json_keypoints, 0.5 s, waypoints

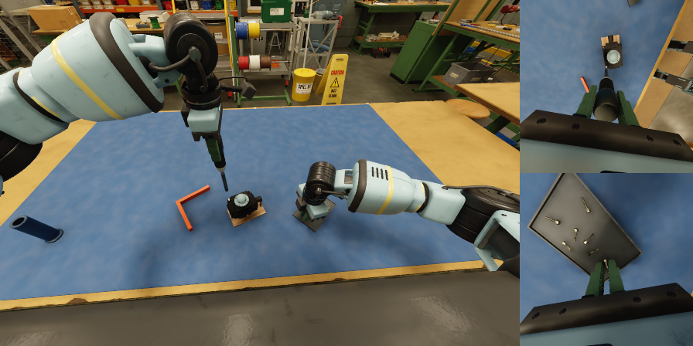R 444 -185 775, 0 0 -100, -98 -21 0, 10. L 492 76 1058, 0 0 -100, -100 0 0, 35. Base. Head -4 50. Camera 175 -5 1342, 64 -5 -77, -7 -100 0
{"right": {"points": [443.7, -185.6, 895.1, 458.4, -182.3, 775.1, 429.1, -188.5, 775.1]}, "left": {"points": [491.7, 75.3, 1178.4, 464.3, 75.6, 1058.4, 518.9, 75.9, 1058.4]}, "base": [0.0, 0.0, 0.000], "head": [-0.071, 0.872]}

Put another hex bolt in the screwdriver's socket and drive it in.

{"right": {"points": [443.7, -185.6, 897.6, 453.6, -183.3, 777.6, 434.0, -187.4, 777.6]}, "left": {"points": [491.5, 74.1, 1180.8, 481.4, 74.2, 1060.8, 501.4, 74.3, 1060.8]}, "base": [0.1, -0.2, 0.000]}
